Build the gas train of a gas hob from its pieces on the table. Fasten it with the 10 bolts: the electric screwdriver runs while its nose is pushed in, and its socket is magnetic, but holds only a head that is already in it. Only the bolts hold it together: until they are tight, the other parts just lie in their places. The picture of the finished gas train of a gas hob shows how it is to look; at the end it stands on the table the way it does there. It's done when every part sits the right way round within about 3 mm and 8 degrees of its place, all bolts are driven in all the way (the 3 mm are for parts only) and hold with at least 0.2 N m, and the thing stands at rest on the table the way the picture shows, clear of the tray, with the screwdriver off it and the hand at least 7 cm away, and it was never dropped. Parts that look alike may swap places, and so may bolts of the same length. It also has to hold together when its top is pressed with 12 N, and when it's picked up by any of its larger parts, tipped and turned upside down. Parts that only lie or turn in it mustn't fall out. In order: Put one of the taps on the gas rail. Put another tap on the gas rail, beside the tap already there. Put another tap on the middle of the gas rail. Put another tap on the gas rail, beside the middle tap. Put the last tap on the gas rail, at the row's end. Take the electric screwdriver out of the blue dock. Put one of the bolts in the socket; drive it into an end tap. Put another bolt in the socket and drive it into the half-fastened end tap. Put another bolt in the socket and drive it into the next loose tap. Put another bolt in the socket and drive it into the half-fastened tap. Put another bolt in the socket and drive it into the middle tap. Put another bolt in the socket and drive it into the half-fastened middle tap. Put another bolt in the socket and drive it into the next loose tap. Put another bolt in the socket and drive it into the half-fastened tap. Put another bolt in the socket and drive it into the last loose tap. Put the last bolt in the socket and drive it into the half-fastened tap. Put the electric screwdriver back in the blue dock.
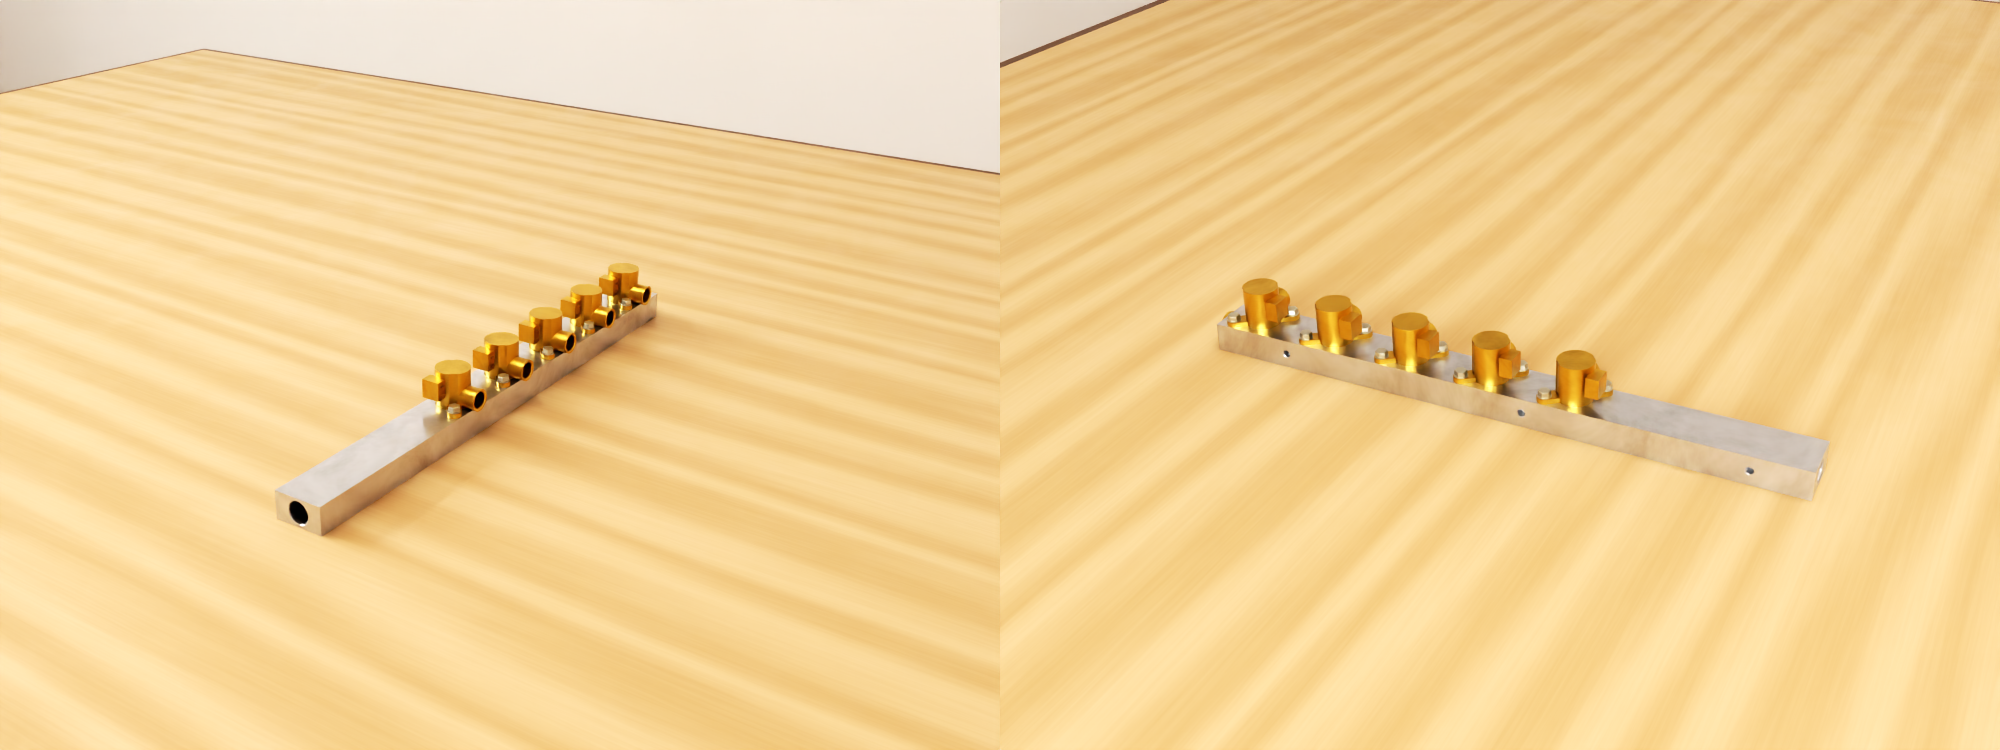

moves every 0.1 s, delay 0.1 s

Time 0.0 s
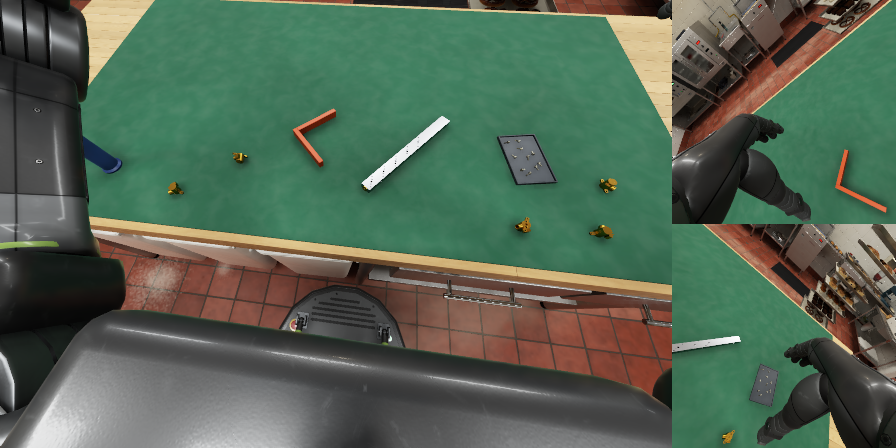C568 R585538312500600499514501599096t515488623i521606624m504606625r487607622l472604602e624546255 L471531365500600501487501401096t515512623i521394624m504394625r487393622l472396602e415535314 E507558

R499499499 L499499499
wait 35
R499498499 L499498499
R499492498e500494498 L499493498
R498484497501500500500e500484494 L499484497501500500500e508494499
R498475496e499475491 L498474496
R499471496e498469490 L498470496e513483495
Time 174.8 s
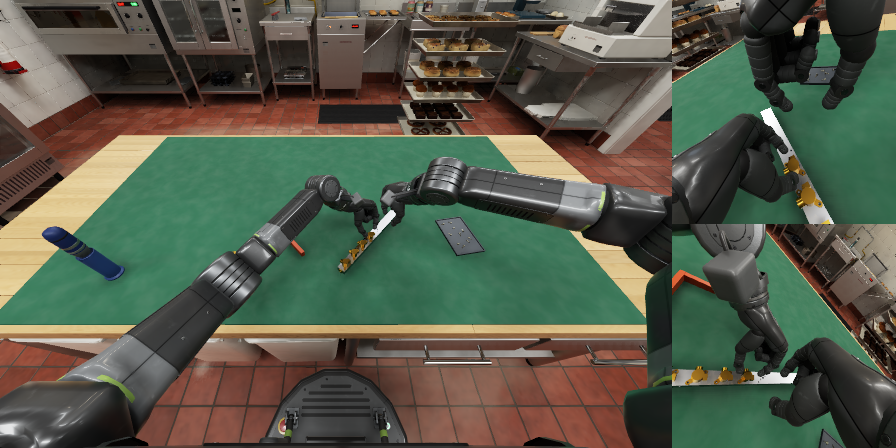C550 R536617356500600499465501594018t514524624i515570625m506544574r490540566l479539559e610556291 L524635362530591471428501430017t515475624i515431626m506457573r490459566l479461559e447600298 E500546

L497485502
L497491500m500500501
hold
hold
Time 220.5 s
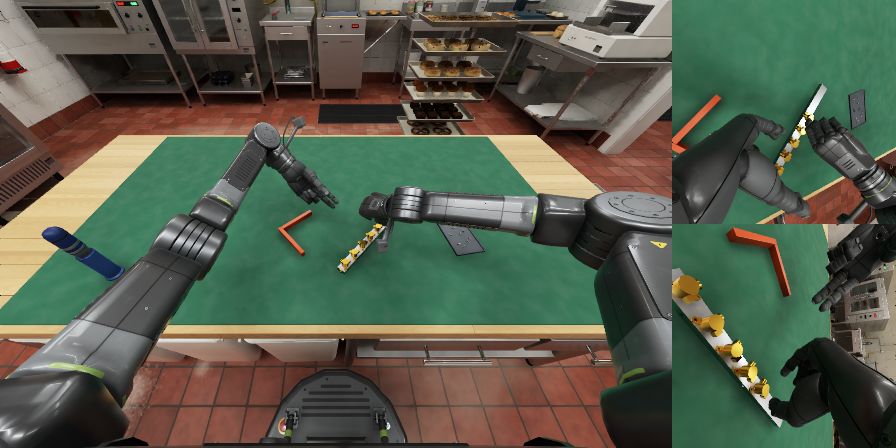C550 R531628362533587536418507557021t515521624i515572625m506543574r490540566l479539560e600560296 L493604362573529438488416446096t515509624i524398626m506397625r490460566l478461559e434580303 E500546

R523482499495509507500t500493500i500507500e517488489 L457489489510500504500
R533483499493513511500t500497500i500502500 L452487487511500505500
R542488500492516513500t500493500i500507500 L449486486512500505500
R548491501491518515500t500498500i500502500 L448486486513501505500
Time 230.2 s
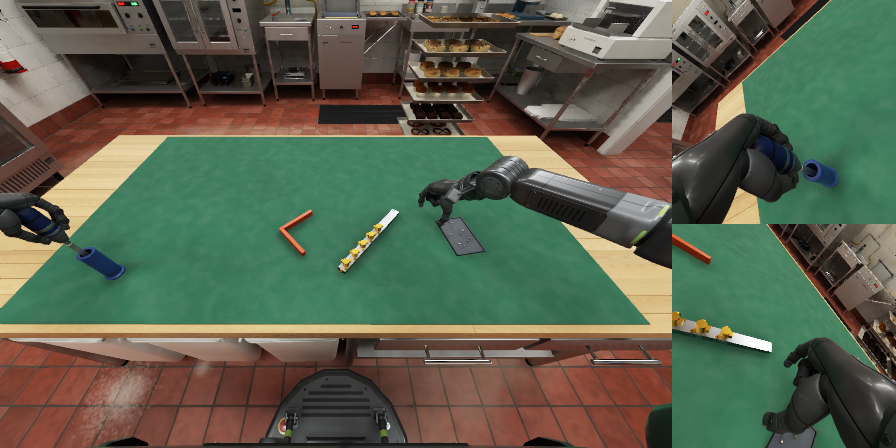C549 R570617367501600500457501590047t515504624i515589625m506543574r490540566l479539560e622553281 L337592332500600500500500400025t515474624i523434625m505434625r490457556l478459551e366573244 E500546

L502464499
L501470499
L501478499
L500484499
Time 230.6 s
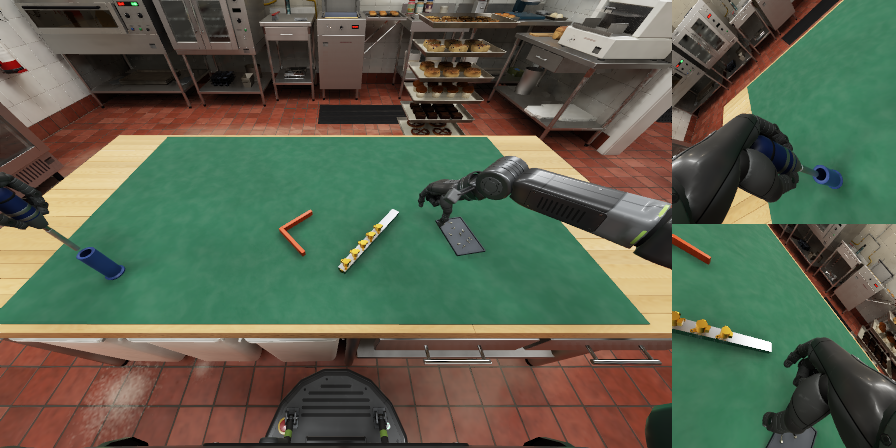C549 R570617367501600500457501590047t515504624i515589625m506543574r490540566l479539560e622553281 L337581332500600501500501400025t515474624i523434625m505434625r490457556l478459551e365565245 E500546

L501491499
Lt502468488
Lm501516494
hold
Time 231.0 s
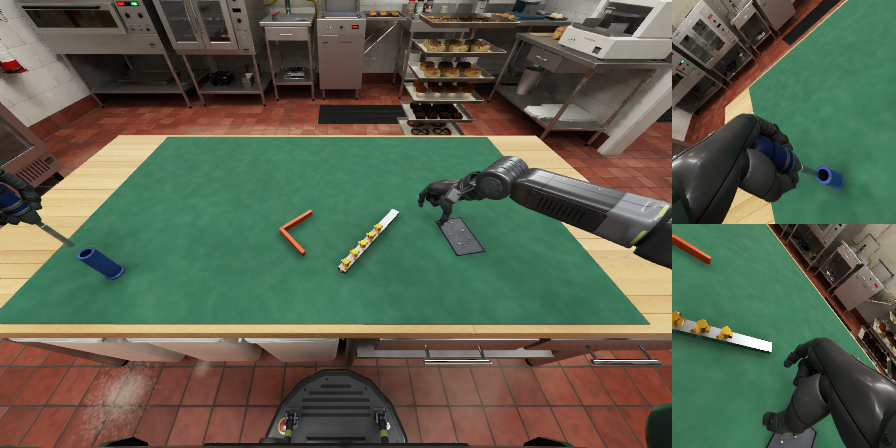C549 R570617367501600500457501590047t515504624i515589625m506543574r490540566l479539560e622553281 L337579332500600501500501400025t515474624i524434625m505434625r490457556l478459551e364564246 E500546

hold
hold
hold
Lt504468488
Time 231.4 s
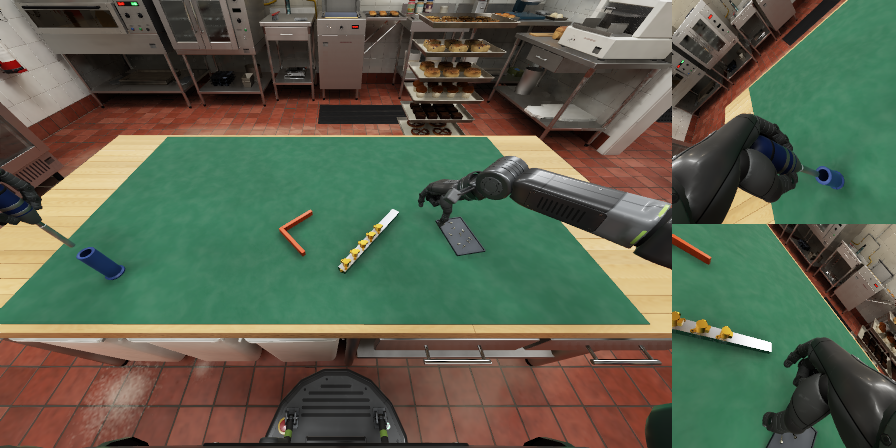C549 R570617367501600500457501590047t515504624i515589625m506543574r490540566l479539560e622553281 L337579332500600501500501400026t514474624i524434625m507433625r490457556l478459551e364564246 E500546

hold
Lm499517493
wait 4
Lt505468488
hold
hold
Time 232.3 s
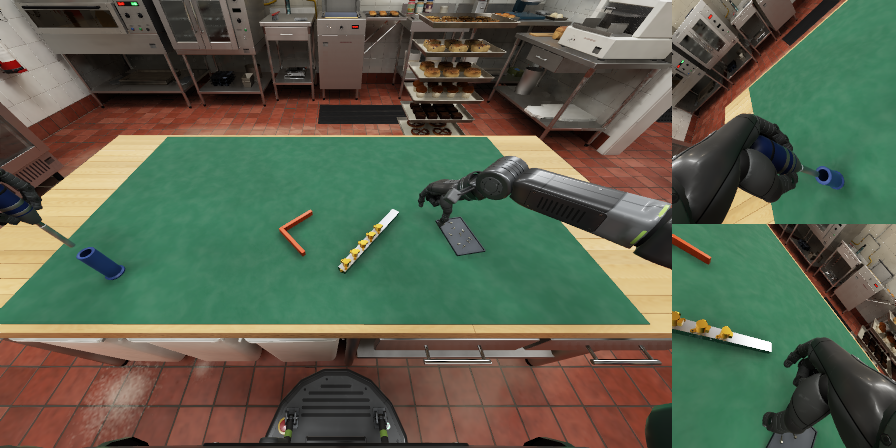C549 R570617367501600500457501590047t515504624i515589625m506543574r490540566l479539560e622553281 L337579332500600501500501400026t515474624i524434625m506434625r490457556l478459551e364564246 E500546

hold
hold
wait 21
L501492499
L501482499
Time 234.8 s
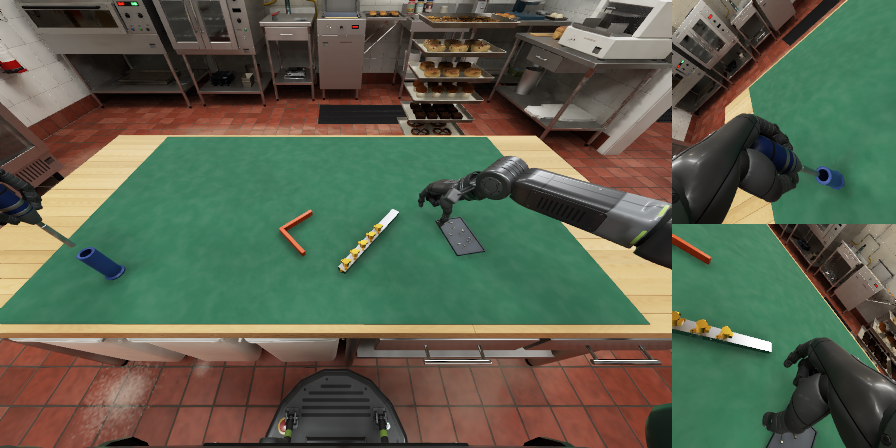C549 R570617367501600500457501590047t515504624i515589625m506543574r490540566l479539560e622553281 L337579332500600500500500400026t515474624i524434625m506434625r490457556l478459551e364564246 E500546

L500479498
L500486498
hold
L501498499
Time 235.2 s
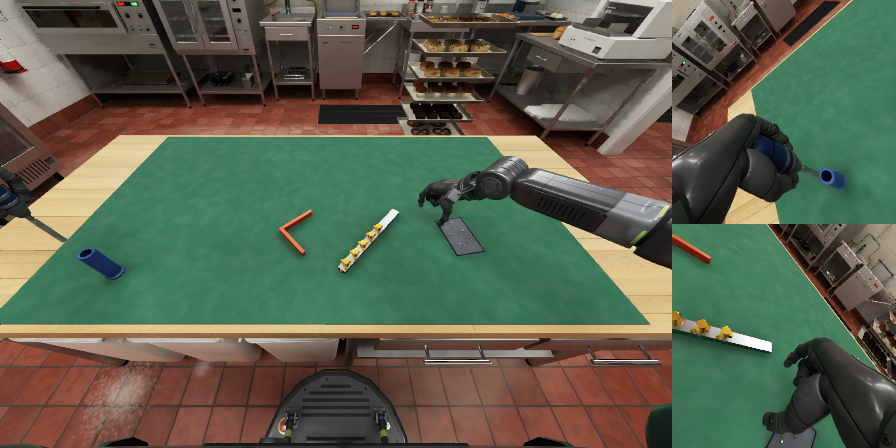C549 R570617367501600500457501590047t515504624i515589625m506543574r490540566l479539560e622553281 L337574332500600501500501400026t515474624i524434625m506434625r490457556l478459551e364561247 E500546

hold
hold
B500497500
B500487500
B500471500
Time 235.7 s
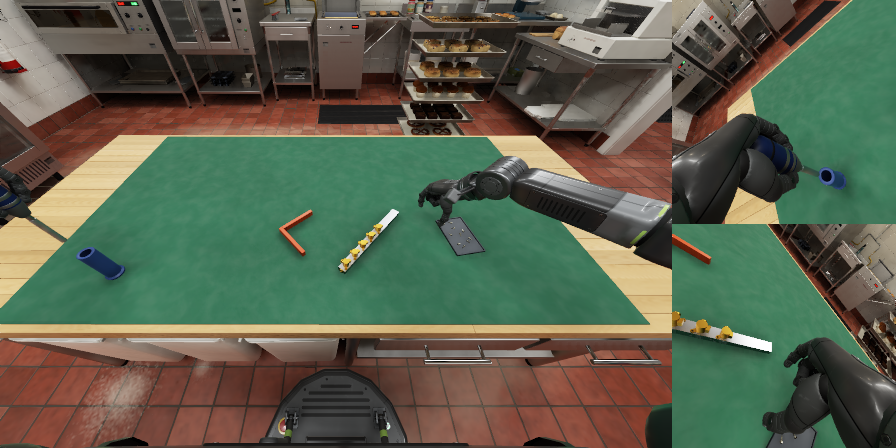C549 R570617367501600500457501590047t515504624i515589625m506543574r490540566l479539560e623553281 L337574332500600501500501400026t515474624i524434625m506434625r490457556l478459551e364561247 E500546

B501456500
B501447500
B501445500
B501450499
